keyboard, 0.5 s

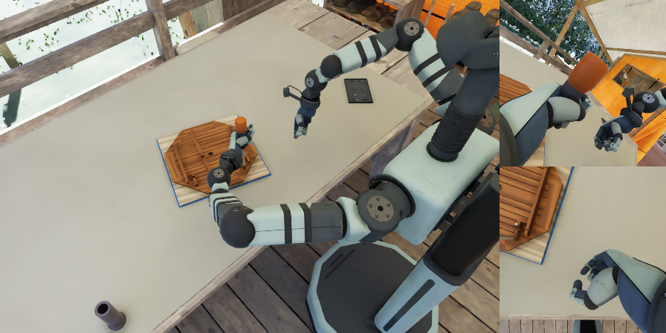R 124 894 812, -23 57 -79, -4 81 59, 6, tips 15 26 91, 15 53 92, 5 37 62, -8 34 55. L -5 817 777, 90 -5 44, 44 0 -90, 0, tips 29 -55 86, 16 -31 58, 5 -30 58, -8 -27 53. Base. Camera 994, -3 79 62, 100 4 0

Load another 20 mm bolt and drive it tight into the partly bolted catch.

L> f3 index 1 1 0 middle -1 0 -1
